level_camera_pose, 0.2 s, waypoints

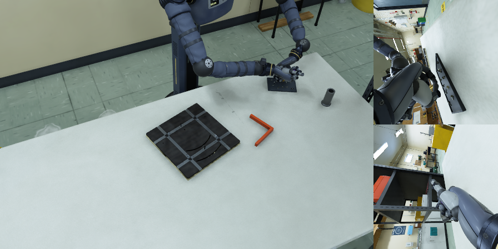R 554 1172 1345, 88 -35 31, 43 36 -82, 0, tips 66 95 80, 22 37 71, 5 31 62, -11 30 61, -29 43 73. L 501 1341 1409, -1 55 -84, 100 0 -1, 0, tips 18 -40 106, 19 -52 108, 7 -45 63, -10 -43 56, -22 -42 51. Base. Camera 1369, 0 77 64, 100 0 0
R638793586588465531543536418000t500500500i500500500m500500500r500500500l500500500 L625835602499555416600500499000t500500500i500500500m500500500r500500500l500500500 B500500500

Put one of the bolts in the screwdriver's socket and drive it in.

R638793586588465530543537418000t498501500i500500497m500501496r500501497l500500499 L625835603499564423600500499000t500494496i501506496
